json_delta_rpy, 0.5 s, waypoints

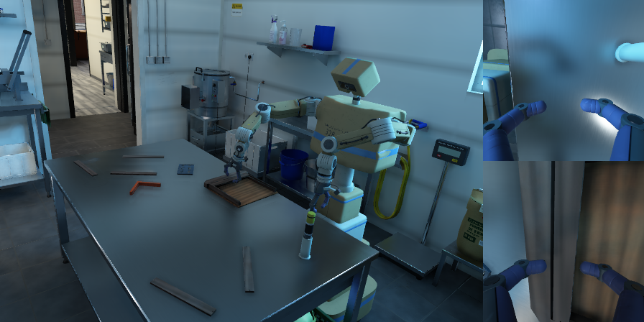R 465 -428 38, 3 -31 -95, -8 95 -31, 44, tips 0 -31 130, 0 30 131. L 439 195 132, 0 0 -100, 99 14 -1, 44, tips 0 31 130, 0 -30 130. Base. Camera 1594 1057 894, -58 -72 -37, -79 61 7

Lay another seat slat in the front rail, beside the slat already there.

{"right": {"position": {"x": 1.1, "y": -1.7, "z": 63.8}, "rotation": {"roll": 18.7, "pitch": 1.6, "yaw": -0.2}, "thumb": {"thumb_x": 0.0, "thumb_y": -0.3, "thumb_z": -0.1}, "index": {"index_x": 0.0, "index_y": 0.3, "index_z": -0.1}}, "left": {"position": {"x": -0.1, "y": -0.4, "z": 0.2}, "index": {"index_x": 0.0, "index_y": -0.1, "index_z": -0.1}}, "base": {"forward": 0.0, "left": 0.1, "turn_left": 0.0}}
